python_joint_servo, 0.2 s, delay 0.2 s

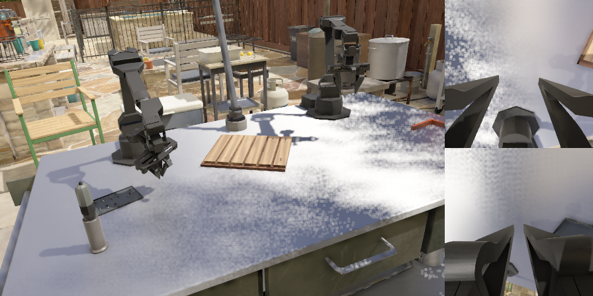R joints 5 17 104 2 81 -28, 387 -436 56, -36 0 -93, 50 -84 -19, 13. L joints 24 -16 113 0 78 -1, 326 351 191, 8 -4 -100, -42 -91 0, 54. Camera 1384 -551 574, -86 29 -41, 35 93 -8
right.servo_j([0.087, 0.294, 1.810, 0.029, 1.409, -0.496])
right.gripper.move(0.013)
left.servo_j([0.423, -0.275, 1.976, 0.000, 1.353, -0.014])
left.gripper.move(0.054)

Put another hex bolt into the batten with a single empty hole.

right.servo_j([-0.042, 0.380, 1.761, -0.140, 1.532, -0.324])
